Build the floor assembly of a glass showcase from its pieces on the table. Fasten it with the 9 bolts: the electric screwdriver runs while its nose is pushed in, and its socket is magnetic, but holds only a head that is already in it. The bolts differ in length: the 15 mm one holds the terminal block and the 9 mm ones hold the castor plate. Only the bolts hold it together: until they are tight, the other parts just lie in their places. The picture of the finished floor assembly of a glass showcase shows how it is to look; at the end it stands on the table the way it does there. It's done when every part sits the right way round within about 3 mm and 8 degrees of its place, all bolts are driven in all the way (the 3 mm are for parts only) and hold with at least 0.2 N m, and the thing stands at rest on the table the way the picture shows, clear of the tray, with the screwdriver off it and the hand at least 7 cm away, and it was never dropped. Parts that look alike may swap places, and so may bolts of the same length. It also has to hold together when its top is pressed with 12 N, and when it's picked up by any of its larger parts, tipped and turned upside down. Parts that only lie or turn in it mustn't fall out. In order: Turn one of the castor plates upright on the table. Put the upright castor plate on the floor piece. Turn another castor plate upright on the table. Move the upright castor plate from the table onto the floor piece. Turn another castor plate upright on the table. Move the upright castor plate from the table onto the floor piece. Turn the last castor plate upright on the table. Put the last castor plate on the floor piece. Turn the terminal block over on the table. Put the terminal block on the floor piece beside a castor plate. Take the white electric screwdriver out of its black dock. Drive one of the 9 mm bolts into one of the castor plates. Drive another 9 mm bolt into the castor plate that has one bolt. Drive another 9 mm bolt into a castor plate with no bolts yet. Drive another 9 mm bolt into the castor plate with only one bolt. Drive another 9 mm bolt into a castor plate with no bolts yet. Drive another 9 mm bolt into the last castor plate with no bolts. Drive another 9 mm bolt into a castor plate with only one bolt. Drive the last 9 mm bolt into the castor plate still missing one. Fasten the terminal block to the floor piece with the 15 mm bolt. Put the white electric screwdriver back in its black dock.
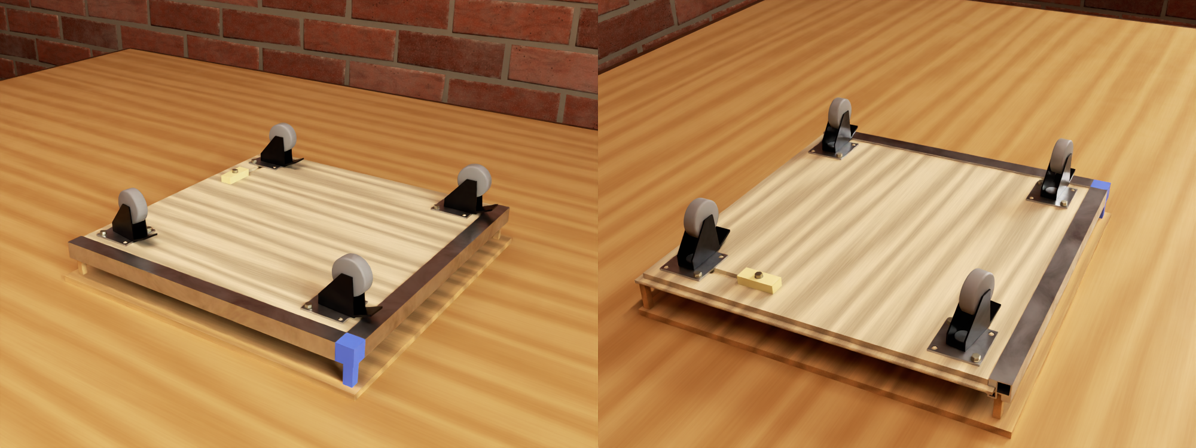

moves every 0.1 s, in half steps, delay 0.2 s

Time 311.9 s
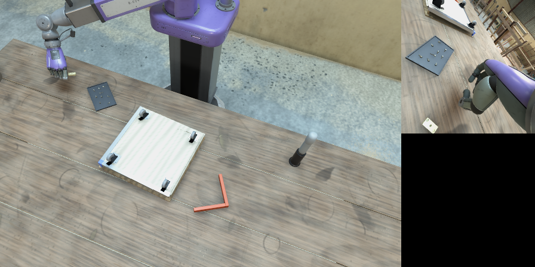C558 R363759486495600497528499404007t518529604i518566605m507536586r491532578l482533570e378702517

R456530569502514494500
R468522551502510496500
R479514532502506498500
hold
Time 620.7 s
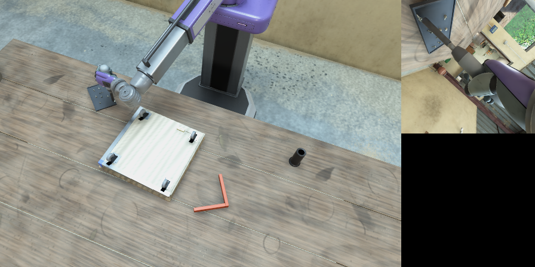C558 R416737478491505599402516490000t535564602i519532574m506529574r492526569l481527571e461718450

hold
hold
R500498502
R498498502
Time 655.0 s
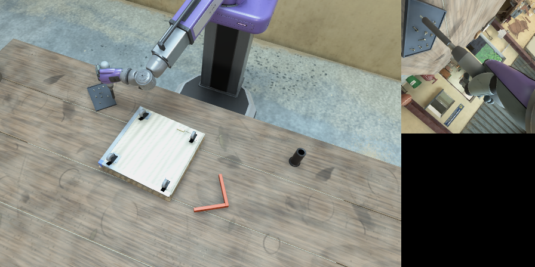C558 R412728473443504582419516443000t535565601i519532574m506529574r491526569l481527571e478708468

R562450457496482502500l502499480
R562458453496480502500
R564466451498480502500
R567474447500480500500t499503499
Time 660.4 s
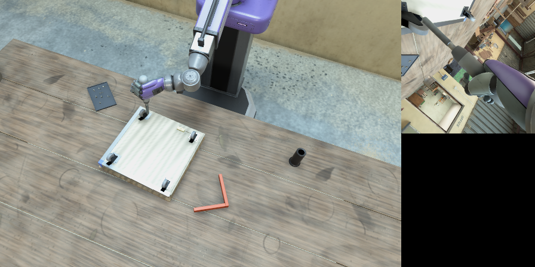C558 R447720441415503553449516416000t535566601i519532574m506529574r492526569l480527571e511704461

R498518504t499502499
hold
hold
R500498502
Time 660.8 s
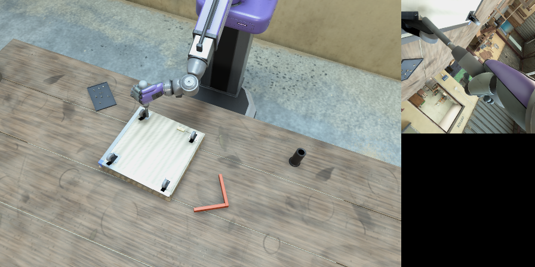C558 R446726441415503553449517416000t535565602i519532574m506529574r492526569l480527571e510707461

hold
hold
hold
hold
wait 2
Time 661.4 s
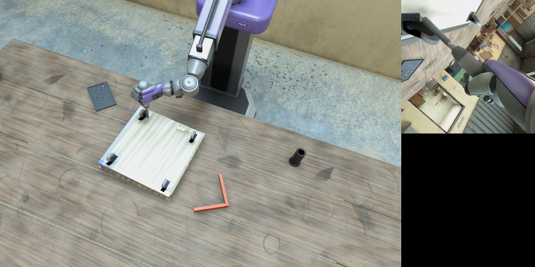C558 R446726441415503553449517416000t535565602i519532574m506529574r492526569l480527571e510707461

hold
hold
hold
hold
hold
hold
Rt498502499
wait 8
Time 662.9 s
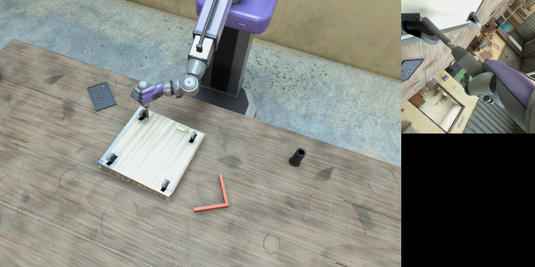C558 R446726441415503553449517416000t535565602i519532574m506529574r492526569l480527571e510707461

Rt499502499
hold
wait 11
R496500504
R492504505
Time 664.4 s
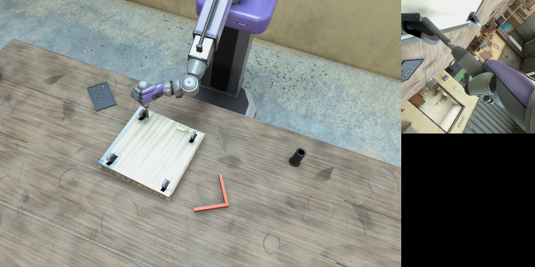C558 R446726441415503553449517416000t535565602i519532574m506529574r492526569l480527571e510707461

R494506505r499502483
Rt499501499
R500500502
hold
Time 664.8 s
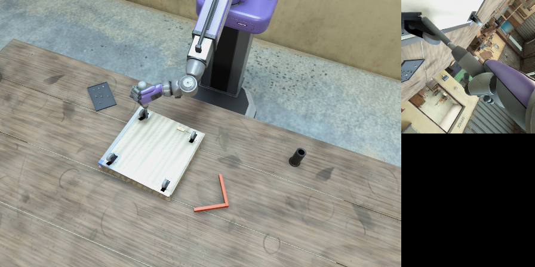C558 R445727442415503553449517416000t535565602i519532574m506529574r492526569l480527571e509708461

hold
R502498502
R502498504t500502499
R500498504
R496498504
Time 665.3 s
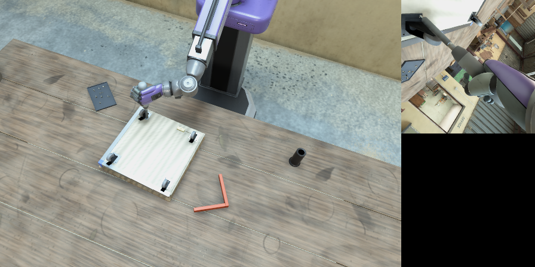C558 R446728442415503553449517416000t535565601i519532574m506529574r491526569l480527571e509709461

R496498502
Rr500503484
R502498502
Rt499503499
R498498502
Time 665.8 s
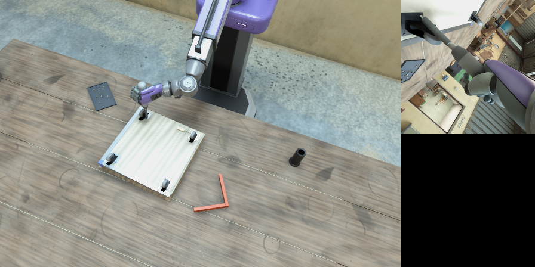C558 R445728442415503553449517416000t536565601i519532574m506529574r492526569l480527571e509709461

hold
R500500500
R502500502
R502498504t498502499r499503484
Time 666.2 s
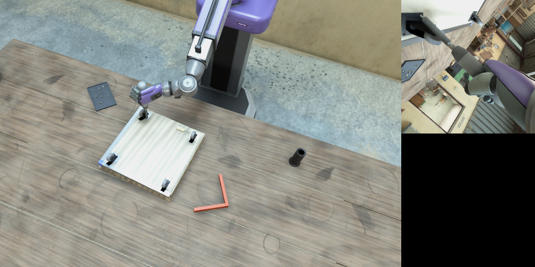C558 R445728442415503553449517416000t536566602i519532574m506529574r492526569l481527571e509709461

hold
R498496502
R498498500
hold
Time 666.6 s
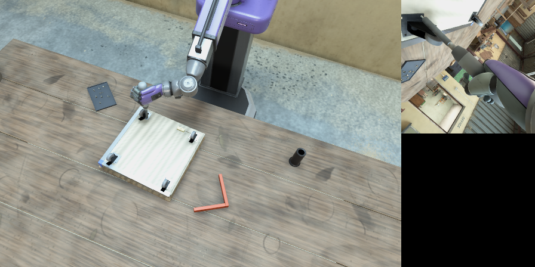C558 R445728442415503553449517416000t535565602i519532574m506529574r492526569l481527571e509709461

R502500502
hold
hold
R500498502
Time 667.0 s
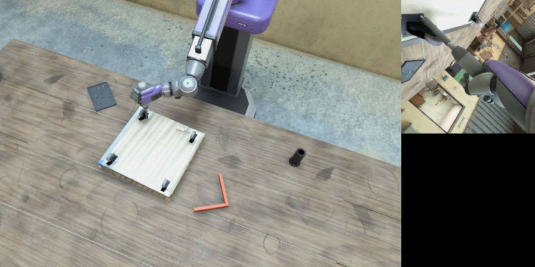C558 R445728442415503553449517416000t535565602i519532574m506529574r492526569l481527571e509709461

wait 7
R500498502
R500500502
R500504502
R500506502
R502508502
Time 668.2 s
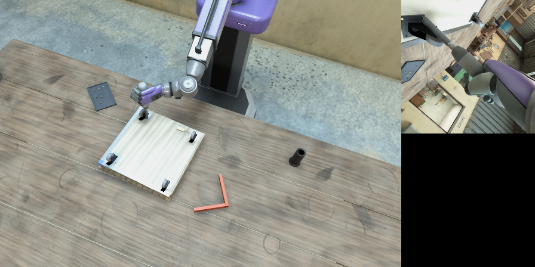C558 R446729442415503553449517416000t535565602i519532574m506529574r492526569l480527571e509710461

R500508502
R498508500
hold
R500506498
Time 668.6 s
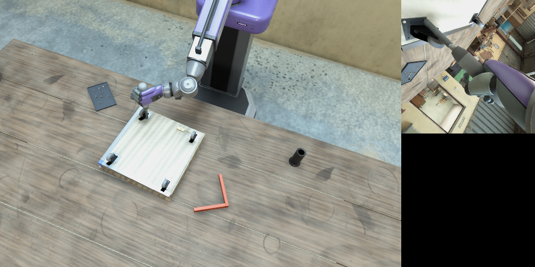C558 R445730442415504553449517416000t535565602i519532574m506529574r491526569l480527571e509711461

R500508498t499502498
R500508500
hold
R498506502
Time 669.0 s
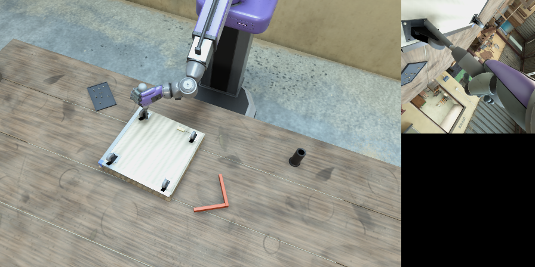C558 R445731442415505553449517416000t535565601i519532574m506529574r491526569l480527570e509711461

hold
R500508500r500503484
hold
R502508498t499502500
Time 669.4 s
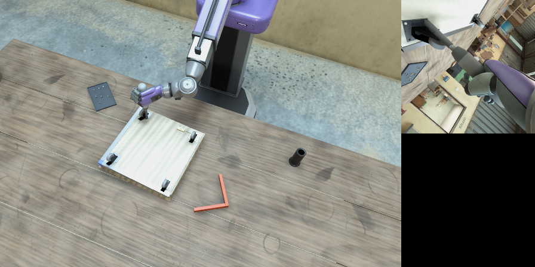C558 R445731442415505553449517416000t535566601i519532574m506529574r491526569l480527570e509711461

R500508498r501503484
hold
R500508500t499502499
hold
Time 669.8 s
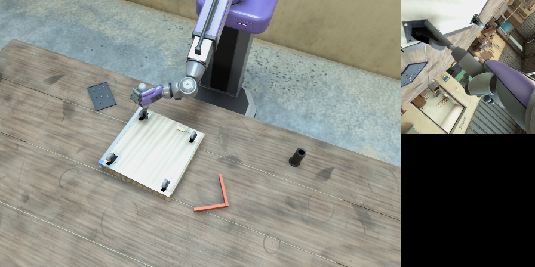C558 R445731442415505553449517416000t535565602i519532574m506529574r492526569l480527570e509711461

R500506500
R502506500t499502498
R502508500
R500508500t499502499
